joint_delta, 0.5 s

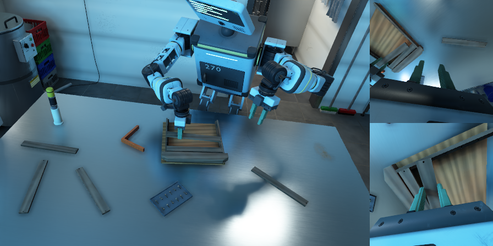R joints 103 12 -68 72 69 -101 -49, 584 -55 81, -2 2 -100, -97 -25 2, 30. L joints 128 46 -76 92 94 -101 18, 562 260 267, 12 -7 -99, 50 87 0, 36. Torso joints 359. Base. Camera 1514 260 937, -74 -24 -63, -36 93 7

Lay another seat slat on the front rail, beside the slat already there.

R499476481486486515439484 L500499500500500500500500 B500500500
